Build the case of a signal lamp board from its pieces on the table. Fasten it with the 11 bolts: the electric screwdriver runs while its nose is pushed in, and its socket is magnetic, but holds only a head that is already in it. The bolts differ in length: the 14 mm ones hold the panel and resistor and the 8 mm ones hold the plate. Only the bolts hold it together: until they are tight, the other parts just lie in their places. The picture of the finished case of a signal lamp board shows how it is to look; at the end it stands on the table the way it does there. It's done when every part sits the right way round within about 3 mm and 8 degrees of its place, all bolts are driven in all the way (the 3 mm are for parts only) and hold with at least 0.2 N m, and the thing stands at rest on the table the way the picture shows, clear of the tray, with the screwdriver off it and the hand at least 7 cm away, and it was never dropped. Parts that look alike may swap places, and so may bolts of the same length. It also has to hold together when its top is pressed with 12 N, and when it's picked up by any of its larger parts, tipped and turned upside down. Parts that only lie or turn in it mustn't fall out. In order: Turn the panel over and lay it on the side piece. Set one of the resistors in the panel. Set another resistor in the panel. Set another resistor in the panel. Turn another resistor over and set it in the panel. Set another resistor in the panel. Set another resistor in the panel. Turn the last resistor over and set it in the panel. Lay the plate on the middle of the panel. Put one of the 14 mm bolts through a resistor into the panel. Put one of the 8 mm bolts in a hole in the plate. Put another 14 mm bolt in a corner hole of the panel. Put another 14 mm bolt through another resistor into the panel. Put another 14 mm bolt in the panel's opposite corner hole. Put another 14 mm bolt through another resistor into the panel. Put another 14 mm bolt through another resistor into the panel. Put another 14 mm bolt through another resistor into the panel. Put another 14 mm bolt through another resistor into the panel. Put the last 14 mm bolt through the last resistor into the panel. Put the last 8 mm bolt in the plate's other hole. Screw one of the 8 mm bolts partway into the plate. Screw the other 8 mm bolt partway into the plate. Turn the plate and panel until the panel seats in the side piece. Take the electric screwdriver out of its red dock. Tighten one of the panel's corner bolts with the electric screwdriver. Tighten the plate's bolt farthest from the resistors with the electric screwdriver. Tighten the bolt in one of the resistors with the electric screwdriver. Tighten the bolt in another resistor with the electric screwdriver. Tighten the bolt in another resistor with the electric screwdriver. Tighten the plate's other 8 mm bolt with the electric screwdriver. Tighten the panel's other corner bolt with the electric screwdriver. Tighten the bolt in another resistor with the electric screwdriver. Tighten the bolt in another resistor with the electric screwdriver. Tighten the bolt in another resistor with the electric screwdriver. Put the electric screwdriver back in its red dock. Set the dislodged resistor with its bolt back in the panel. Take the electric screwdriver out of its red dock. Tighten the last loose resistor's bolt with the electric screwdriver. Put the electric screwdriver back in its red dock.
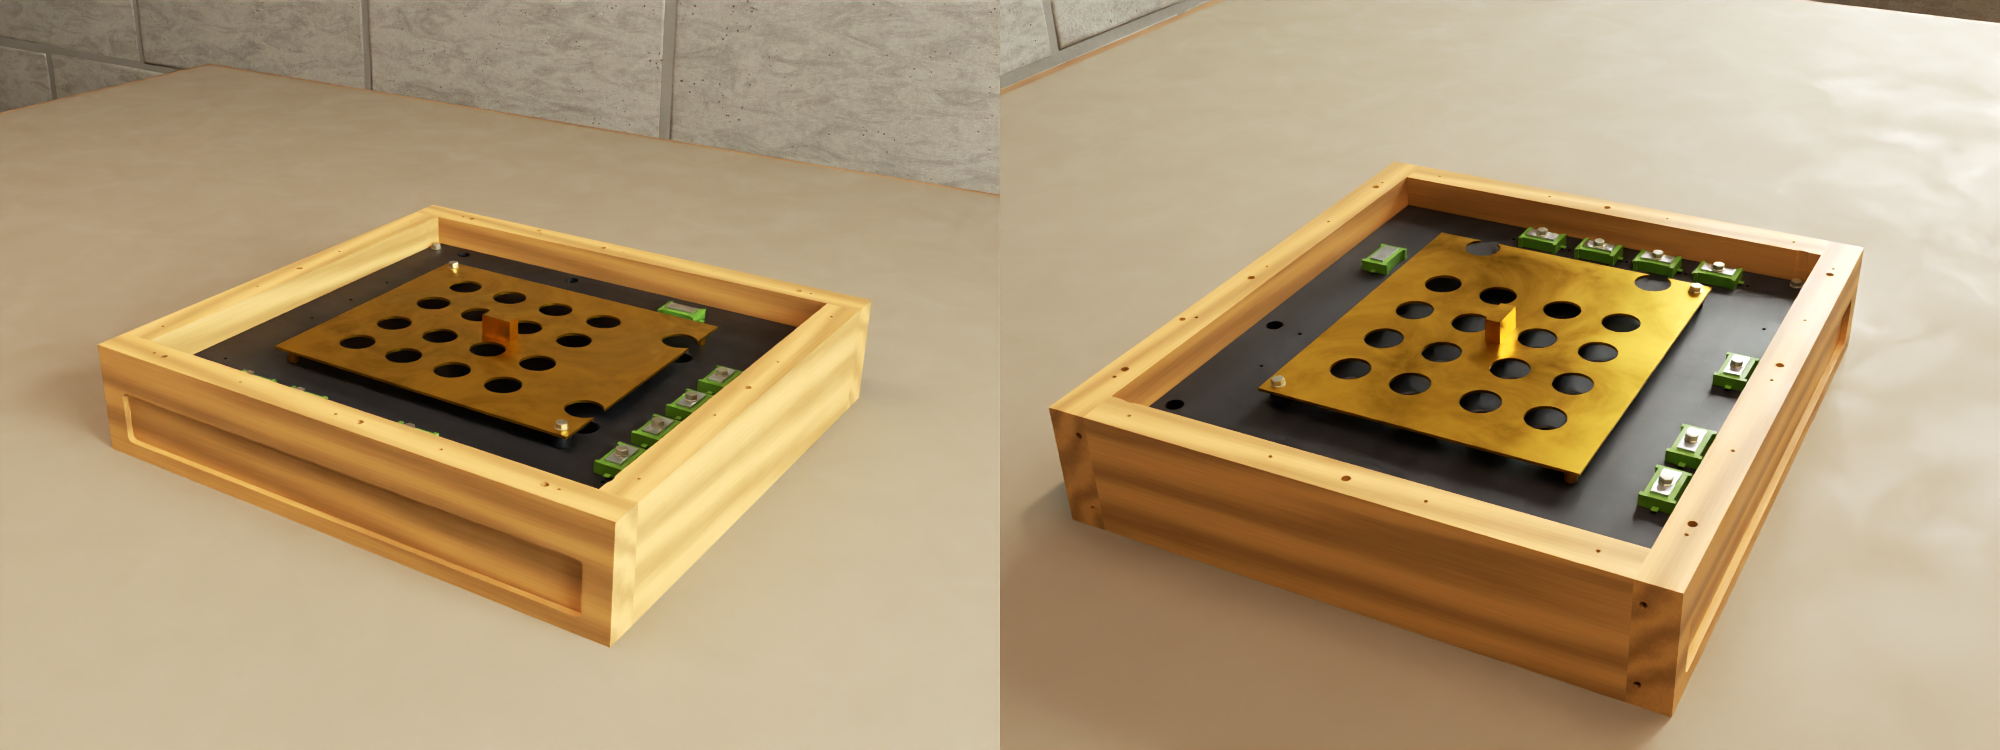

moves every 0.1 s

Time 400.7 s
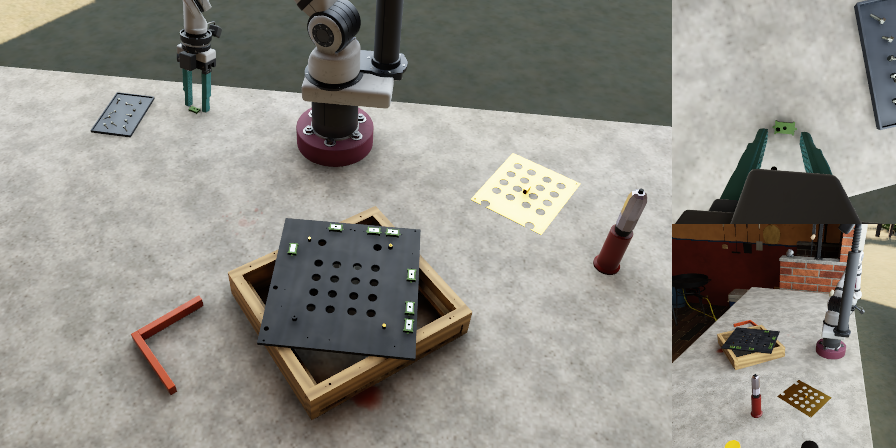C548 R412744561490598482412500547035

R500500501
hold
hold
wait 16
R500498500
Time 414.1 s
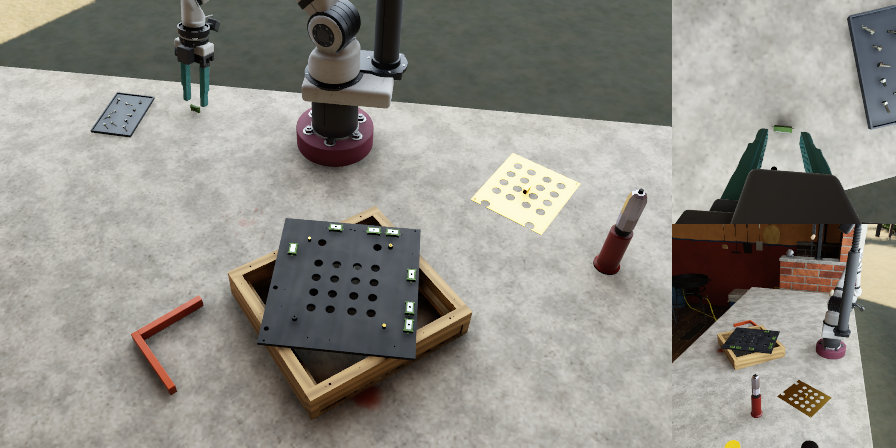C548 R412740560491598482412501548038

R501504500
R501505500
R502506500
R502506500
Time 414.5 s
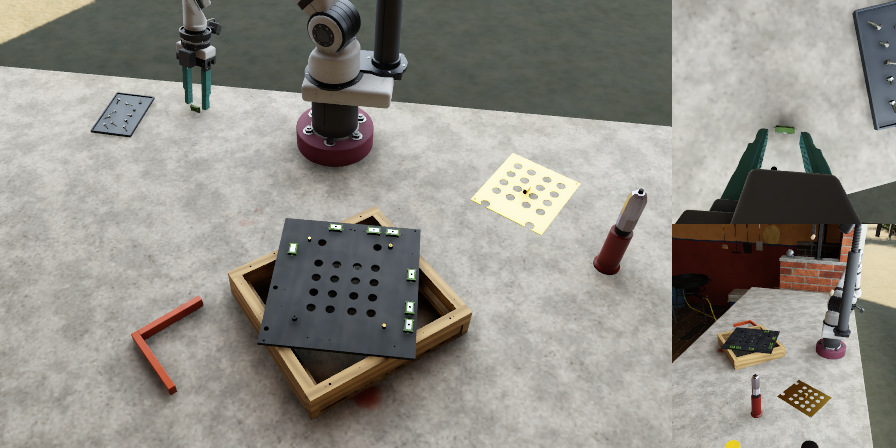C548 R412742560491598482412501548038

R501505500
R500504500499499500500
R500503500
R500503500500500500500
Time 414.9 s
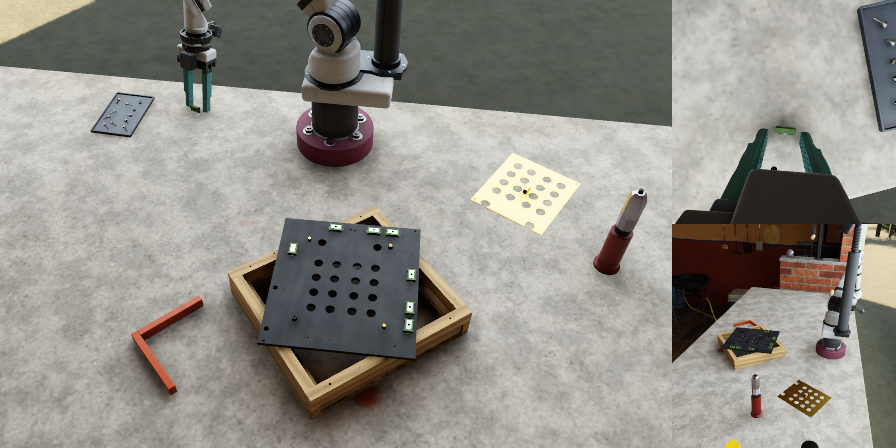C548 R413744560491598481412501547038

R500503500
R499503500
R500500500
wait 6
R499500500500500500462
hold
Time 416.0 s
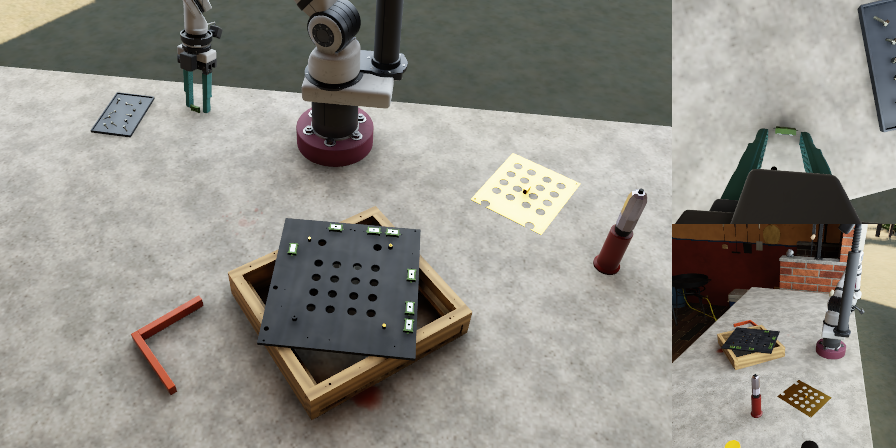C548 R412744560491598481412501547038

R500500500
hold
hold
hold
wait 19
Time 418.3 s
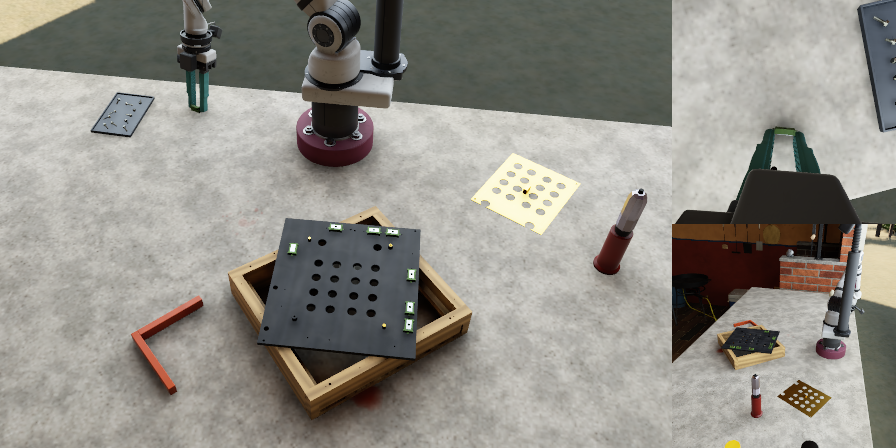C548 R412744560491598481412501547022

R500498500
R500492499499500497500
R501489497499500493500
R501493496499499488500
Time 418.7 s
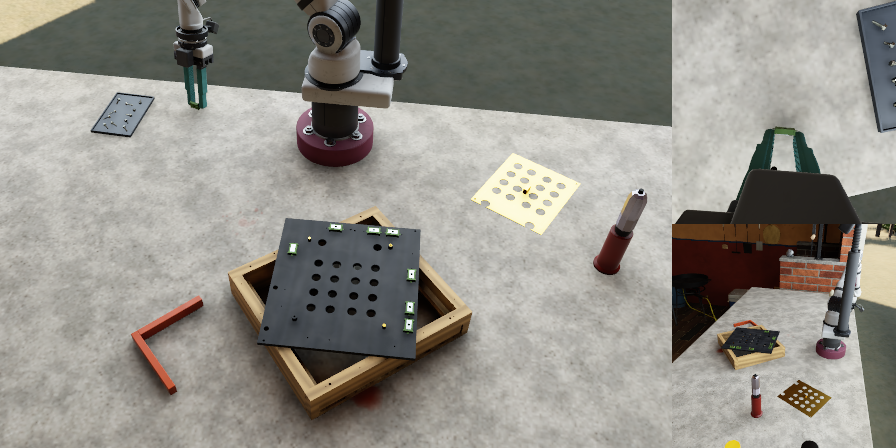C548 R413741559497598480412507547022

R502498496502497483500
R503501497506497480500
R502501498511496480500
R502500499516496481500
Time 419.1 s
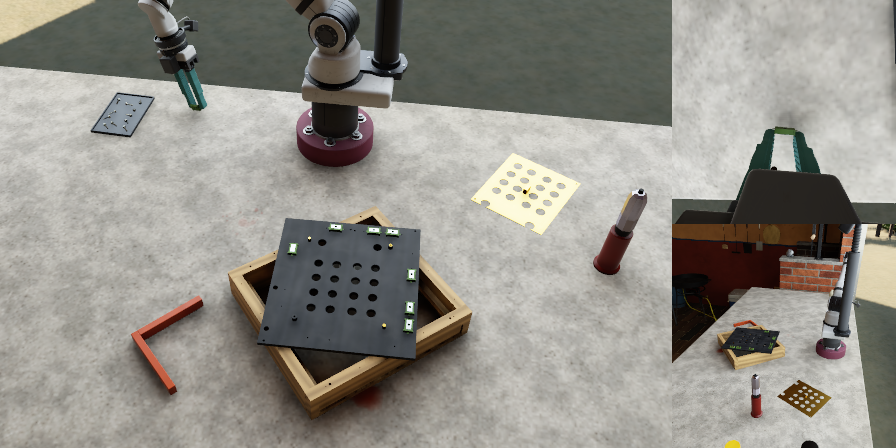C548 R414741558526596492415527545022

R502499501521495481500
R501498502526495483500
R500497503530495485500
R499497503534494488500
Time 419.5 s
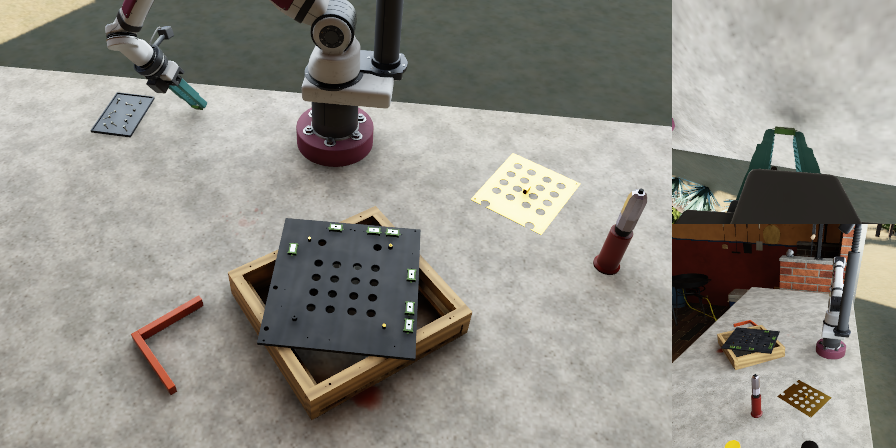C548 R414740559548582531419529550022

R498497503537493492500
R497496503539491496500
R496497503536491499500
R497502502526493501500
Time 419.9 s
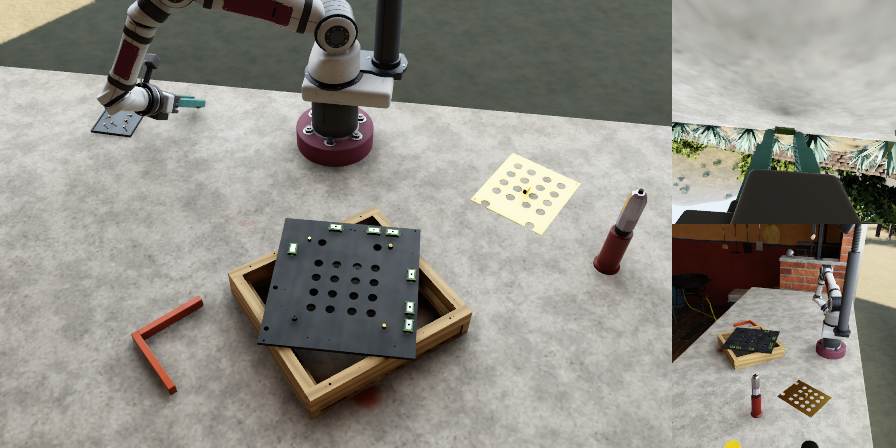C548 R413739560545551573414505550022

R499506501514495501500
R500505500505497501500
R500502500
R500500500500500500500
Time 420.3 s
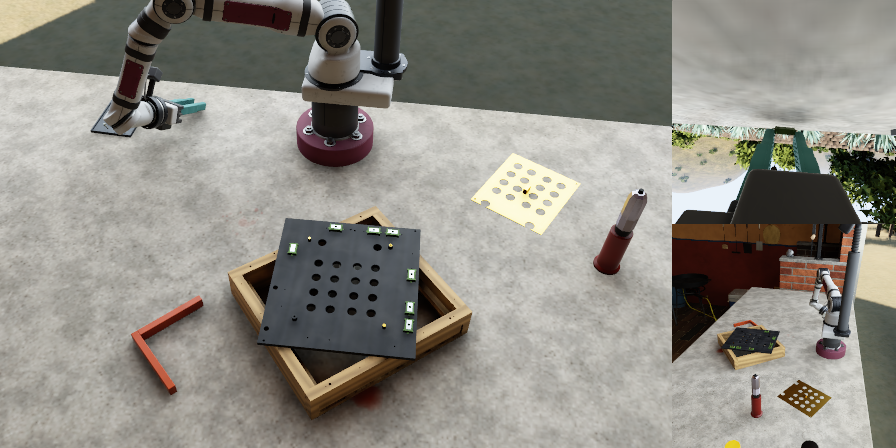C548 R413740560542546579412500547022

R500500500
hold
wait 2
R500501500
R500503500
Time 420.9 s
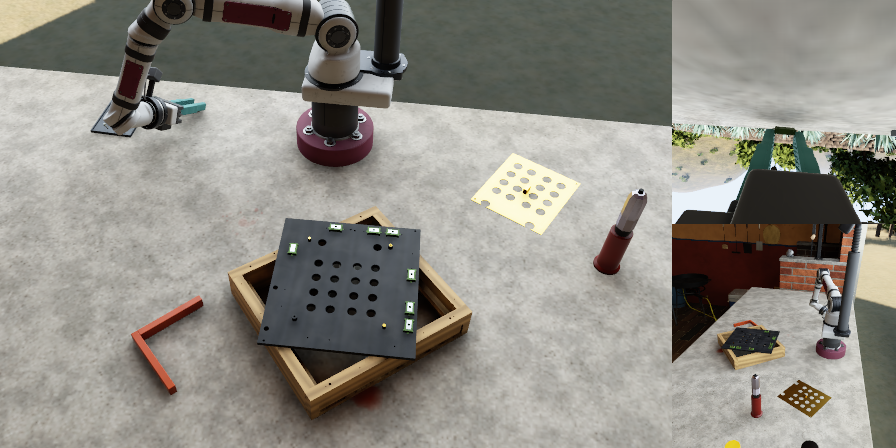C548 R413740560542546578412500547022

R500503500
R499503500
R499503500
R500503500
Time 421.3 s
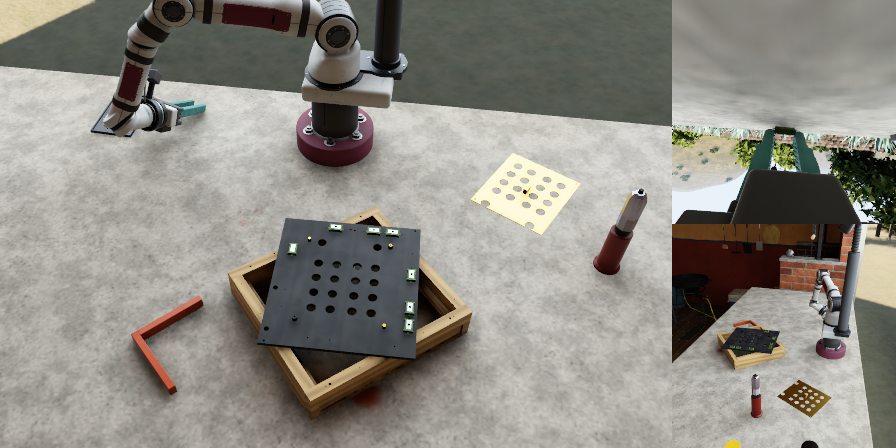C548 R413741560542545579412500547022

R500503500
R500500500
hold
hold
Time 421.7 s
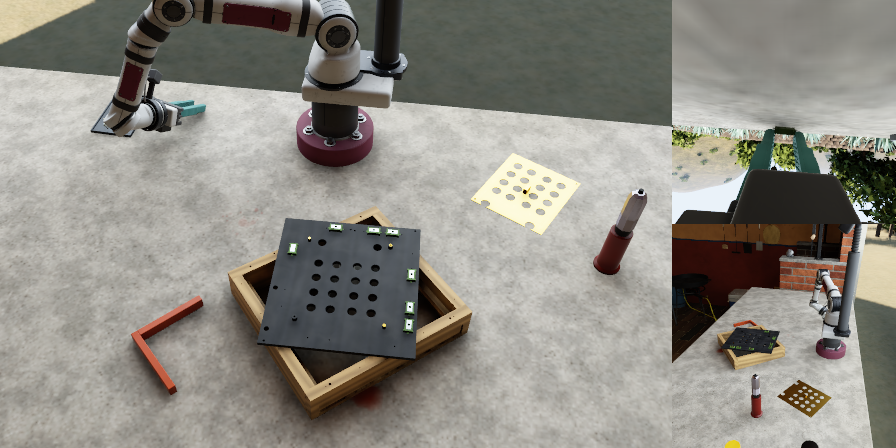C548 R413741560542545578412500547022

hold
hold
hold
hold
R500500500500500500516
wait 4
